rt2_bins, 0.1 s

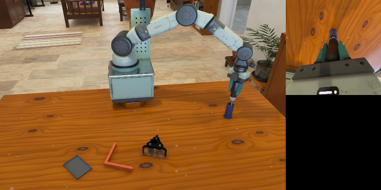R 236 540 176, 0 -1 -100, 84 54 0, 33. Camera 1198 -45 817, -83 8 -55, 10 99 -1

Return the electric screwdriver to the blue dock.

0 128 128 122 128 128 128 255
